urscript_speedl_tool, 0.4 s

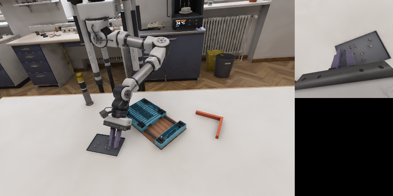R -190 543 433, -24 79 -56, -92 0 40, 14. Base. Camera 573, -5 58 81, 100 8 0

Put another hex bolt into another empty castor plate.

speedl(in_tool([-0.009, 0.001, 0.018, -0.01, 0.00, 0.01]), a=5)
rq_move(222)
set_base([0.000, 0.000, 0.000])
